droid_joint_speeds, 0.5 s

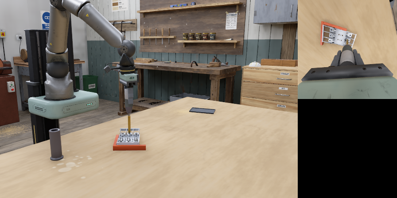R joints 29 29 42 113 -25 46 -34, 504 45 173, 1 3 -100, -87 50 0, 36. Torso joints 503. Base. Camera 1281 -792 430, -61 76 -22, 78 62 0

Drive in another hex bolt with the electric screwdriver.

[0.02, -0.01, 0.02, -0.02, 0.01, 0.03, -0.01, 1.00, -0.028, 0.000, 0.000, 0.000]
